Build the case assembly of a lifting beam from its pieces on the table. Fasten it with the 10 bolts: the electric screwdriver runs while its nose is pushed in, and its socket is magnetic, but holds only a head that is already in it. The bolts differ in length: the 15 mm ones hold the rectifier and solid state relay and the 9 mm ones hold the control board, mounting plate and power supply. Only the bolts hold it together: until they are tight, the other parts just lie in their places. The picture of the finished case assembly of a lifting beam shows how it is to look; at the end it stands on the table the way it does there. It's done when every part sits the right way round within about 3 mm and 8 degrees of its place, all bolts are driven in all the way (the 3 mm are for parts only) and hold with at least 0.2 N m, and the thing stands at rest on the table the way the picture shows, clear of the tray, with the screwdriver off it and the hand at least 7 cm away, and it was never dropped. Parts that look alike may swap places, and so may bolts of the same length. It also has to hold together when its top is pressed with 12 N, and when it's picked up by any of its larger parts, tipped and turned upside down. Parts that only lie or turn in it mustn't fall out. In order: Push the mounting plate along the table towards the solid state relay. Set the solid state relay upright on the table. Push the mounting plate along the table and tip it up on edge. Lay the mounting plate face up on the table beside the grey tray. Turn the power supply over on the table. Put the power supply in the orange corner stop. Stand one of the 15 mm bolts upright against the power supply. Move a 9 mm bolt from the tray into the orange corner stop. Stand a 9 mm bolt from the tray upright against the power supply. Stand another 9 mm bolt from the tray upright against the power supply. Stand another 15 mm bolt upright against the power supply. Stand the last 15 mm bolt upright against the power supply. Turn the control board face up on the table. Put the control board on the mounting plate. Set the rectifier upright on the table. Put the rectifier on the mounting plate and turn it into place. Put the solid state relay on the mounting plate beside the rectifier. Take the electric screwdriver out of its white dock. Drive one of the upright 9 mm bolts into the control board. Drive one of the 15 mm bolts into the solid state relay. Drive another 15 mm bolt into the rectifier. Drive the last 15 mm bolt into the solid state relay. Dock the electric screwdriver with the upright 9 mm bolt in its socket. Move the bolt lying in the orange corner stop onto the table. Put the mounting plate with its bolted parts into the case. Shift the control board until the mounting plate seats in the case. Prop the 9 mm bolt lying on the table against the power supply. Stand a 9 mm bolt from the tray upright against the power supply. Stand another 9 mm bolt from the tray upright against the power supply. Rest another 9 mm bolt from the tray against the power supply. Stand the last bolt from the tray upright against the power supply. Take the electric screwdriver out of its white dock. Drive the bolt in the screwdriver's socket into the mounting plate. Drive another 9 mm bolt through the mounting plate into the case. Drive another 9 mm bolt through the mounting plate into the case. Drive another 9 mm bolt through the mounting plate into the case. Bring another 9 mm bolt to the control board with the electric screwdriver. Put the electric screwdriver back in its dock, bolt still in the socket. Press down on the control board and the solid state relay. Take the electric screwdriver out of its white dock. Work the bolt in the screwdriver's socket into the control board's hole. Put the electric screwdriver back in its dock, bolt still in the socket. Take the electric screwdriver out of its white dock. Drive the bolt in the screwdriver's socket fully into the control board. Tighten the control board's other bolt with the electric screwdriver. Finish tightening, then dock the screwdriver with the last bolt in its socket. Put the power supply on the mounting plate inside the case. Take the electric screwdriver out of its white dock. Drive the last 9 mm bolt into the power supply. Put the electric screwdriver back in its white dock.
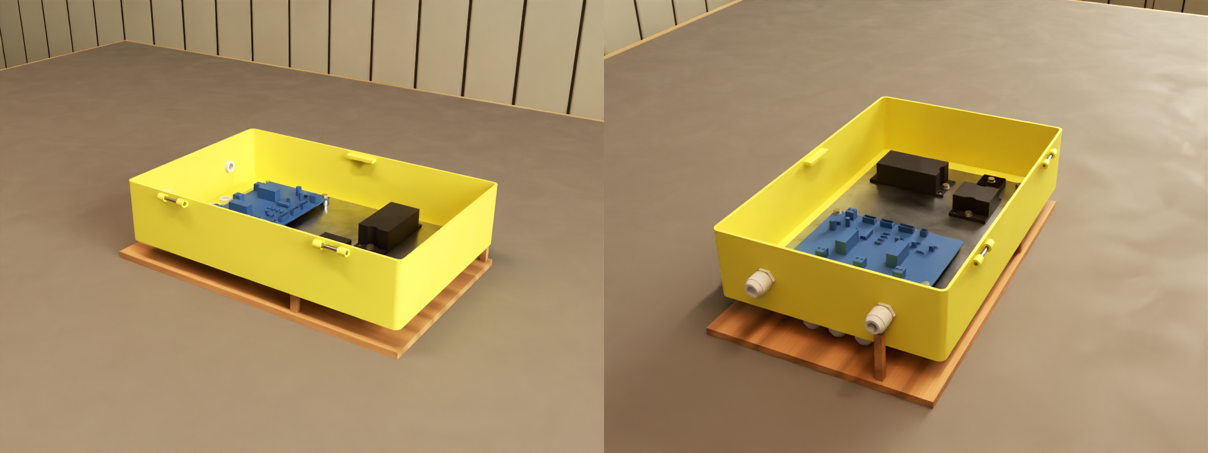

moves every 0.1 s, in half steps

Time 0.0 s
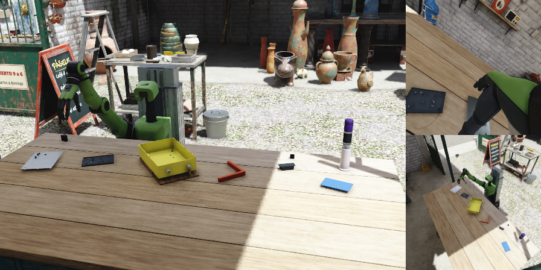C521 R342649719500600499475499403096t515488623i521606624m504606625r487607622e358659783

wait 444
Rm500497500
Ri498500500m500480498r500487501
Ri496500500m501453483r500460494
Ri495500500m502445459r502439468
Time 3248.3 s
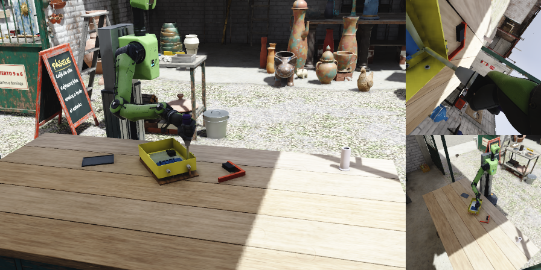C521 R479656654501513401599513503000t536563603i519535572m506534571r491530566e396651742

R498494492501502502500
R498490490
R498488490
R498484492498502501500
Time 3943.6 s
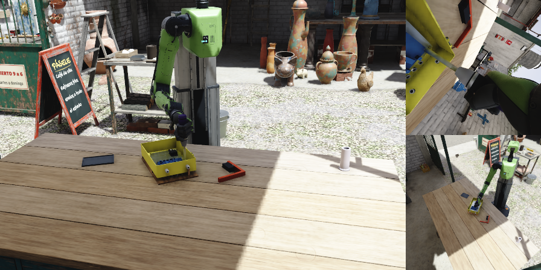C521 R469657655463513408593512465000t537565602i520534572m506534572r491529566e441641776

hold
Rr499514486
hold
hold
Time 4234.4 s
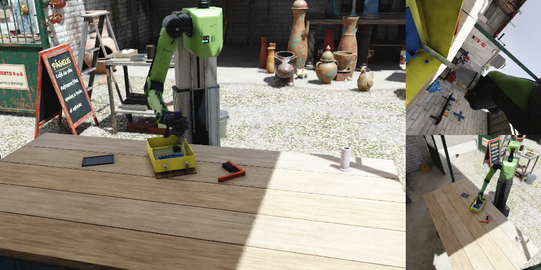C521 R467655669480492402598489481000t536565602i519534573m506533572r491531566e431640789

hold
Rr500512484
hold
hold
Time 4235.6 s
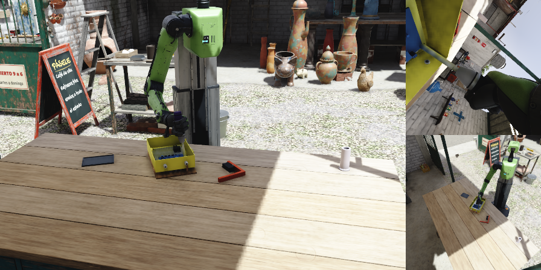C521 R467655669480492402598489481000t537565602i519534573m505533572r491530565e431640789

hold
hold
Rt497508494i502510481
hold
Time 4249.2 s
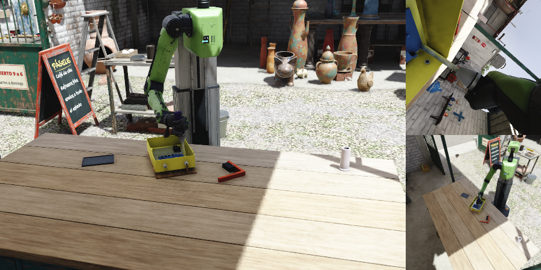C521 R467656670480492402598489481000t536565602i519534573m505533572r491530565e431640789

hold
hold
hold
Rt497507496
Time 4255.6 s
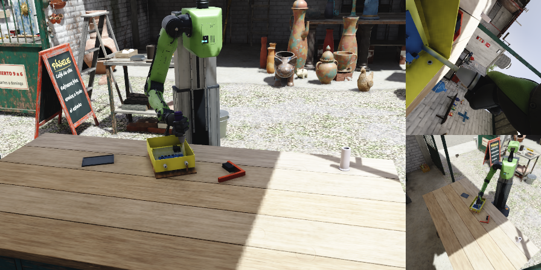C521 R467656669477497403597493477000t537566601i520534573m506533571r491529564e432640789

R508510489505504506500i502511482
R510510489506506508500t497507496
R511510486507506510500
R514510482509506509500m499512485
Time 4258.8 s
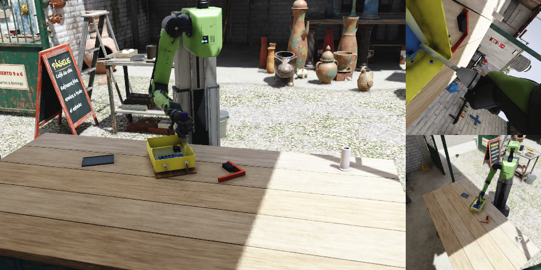C521 R470656664469507405595508470000t537565602i520534573m505533572r491530566e438642785

Rm500512485
Rt496506496r499514488
hold
hold
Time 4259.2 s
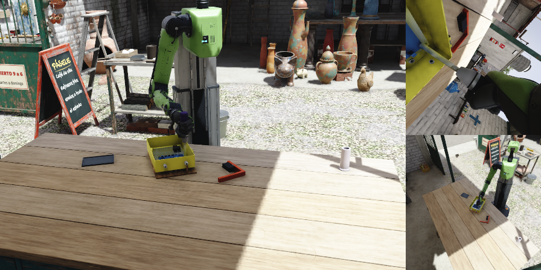C521 R470656664469506405595508470000t537565602i520534573m505533572r491530566e438642785

hold
hold
Ri502510481
hold
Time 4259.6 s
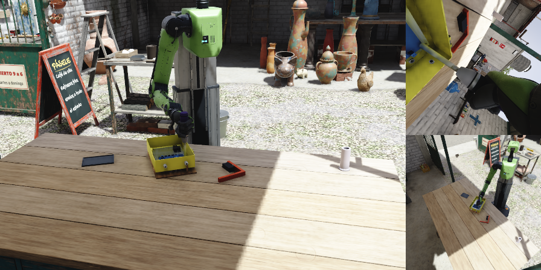C521 R470656664469507405595508470000t536565601i520534573m505533572r491530566e438642785

hold
hold
hold
hold
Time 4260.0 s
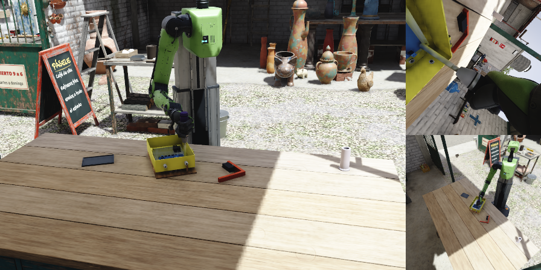C521 R470656664469507405595508470000t536565602i519534573m505533572r491530566e438642785

hold
Rt497506497
hold
hold
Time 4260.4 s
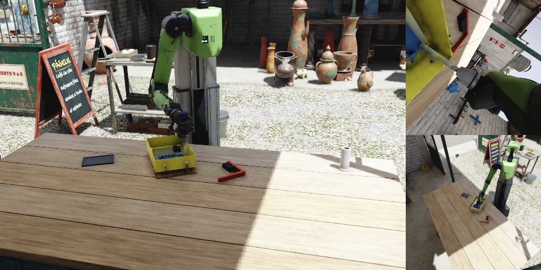C521 R470656664469507405595508470000t536565602i519534573m505533572r491530566e438642785

Ri503510481
hold
Rt498506496
Rm501512485
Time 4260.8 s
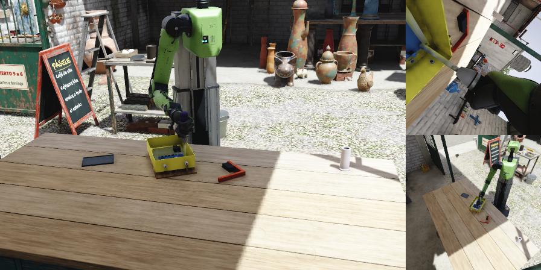C521 R470656664469507405595508470000t537565602i520534573m505533572r491530566e438642785

hold
hold
hold
hold
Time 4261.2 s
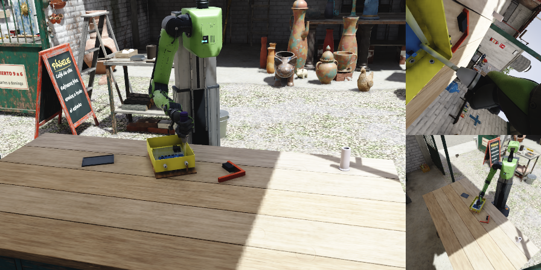C521 R470656664469506405595508470000t537565601i520534573m506533572r491530566e438642785

Rm500512484
hold
hold
hold
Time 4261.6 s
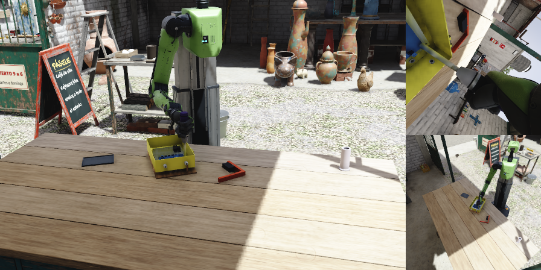C521 R470656664469506405595508470000t537565601i520534573m506533572r491530566e438642785

hold
hold
hold
Rt497505497m499512485
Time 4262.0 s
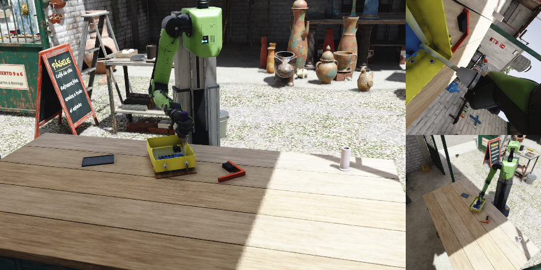C521 R470656664469506405595509470000t537565601i520534573m506533572r491530566e438642785

hold
hold
hold
hold
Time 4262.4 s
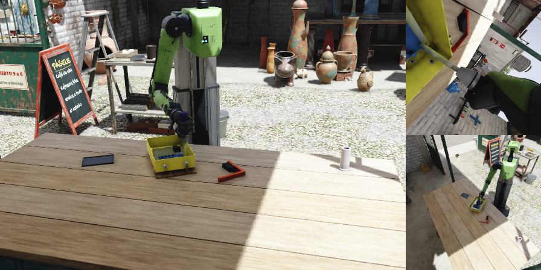C521 R470656664469507405595509470000t537565601i520534573m505533572r491530566e438642785

hold
hold
hold
Rm500512485
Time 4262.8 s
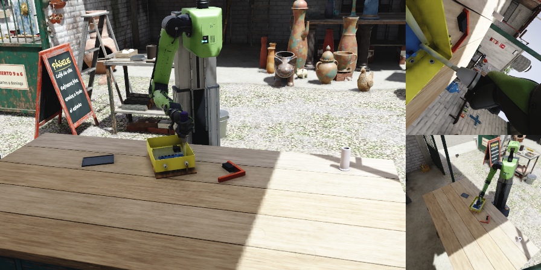C521 R470656664469507405595509470000t537565601i520534573m505533572r491530566e438642785

Ri502510481
Rr498514489
hold
hold
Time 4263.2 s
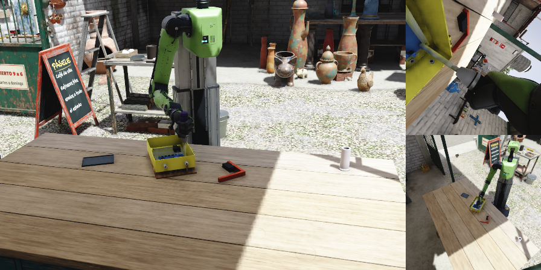C521 R470656664469506405595509470000t537565601i519534573m505533572r491530566e438642785

hold
hold
Rr499514488
Rm501512484
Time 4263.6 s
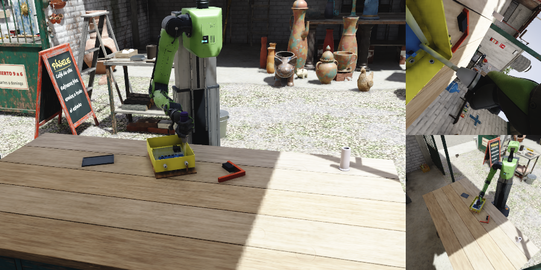C521 R470656664469506405595509470000t537565601i519534573m505533572r491530566e438642785

hold
hold
hold
Rt497506497
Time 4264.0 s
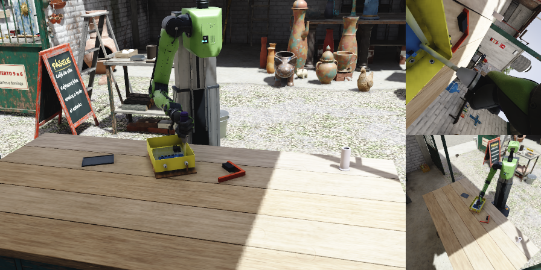C521 R470656664469506405595509470000t537565601i519534573m506533572r491530566e438642785

hold
hold
Rm500512485
hold
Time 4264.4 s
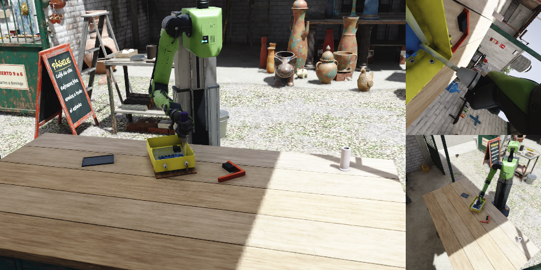C521 R470656664469506405595509470000t537565602i519534573m506533572r491530566e438642785

hold
hold
hold
hold
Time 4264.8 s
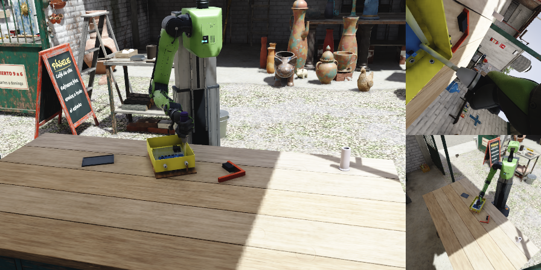C521 R470656664469506405595509470000t537565602i519534573m506533572r491530566e438642785

hold
hold
hold
hold
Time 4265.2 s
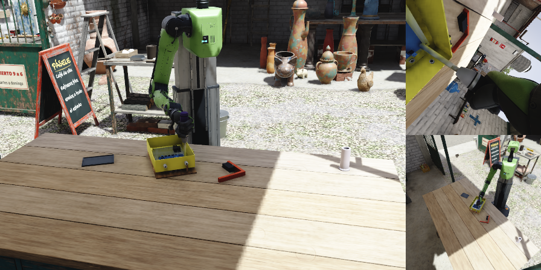C521 R470656664469506405595509470000t537565602i519534573m506533572r491530566e438642785

hold
Rm499512485
hold
hold
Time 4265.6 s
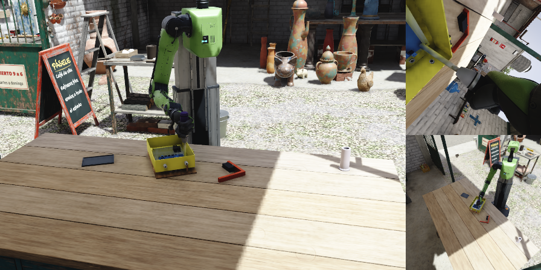C521 R470656664469506405595509470000t537565602i519534573m505533572r491530566e438642785

hold
hold
hold
hold
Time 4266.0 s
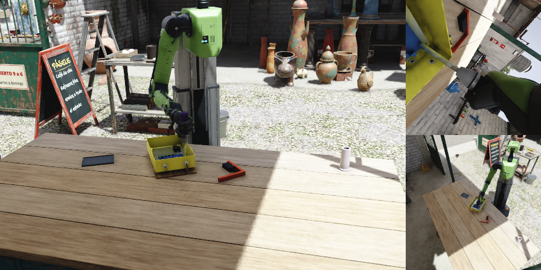C521 R470656664469506405595509470000t537565602i519534573m505533572r491530566e438642785

Rm500512485
hold
hold
Rr499513487
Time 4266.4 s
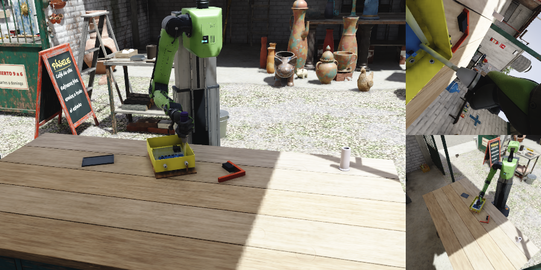C521 R470656664469506405595509470000t537565602i519534573m505533572r491530566e438642785

Rm501512484
hold
hold
hold
